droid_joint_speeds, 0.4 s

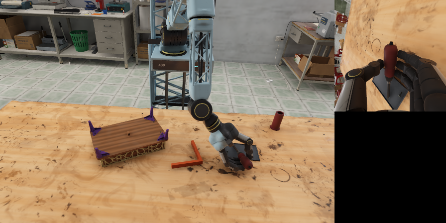R joints -14 48 -2 111 95 40 4, 702 322 53, 18 68 -71, 28 -72 -63, 28, tips 0 -28 176, 30 24 178, 0 24 178, -30 22 178. Torso joints 483. Camera 1359 60 702, -83 -6 -56, -8 100 2

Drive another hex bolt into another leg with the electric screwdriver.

[0.00, 0.00, 0.01, 0.02, 0.02, 0.00, -0.03, 0.91, 0.000, 0.000, 0.000, 0.000, 0.000, 0.000, 0.000, 0.000, 0.000, 0.000, 0.000, 0.000, 0.000]
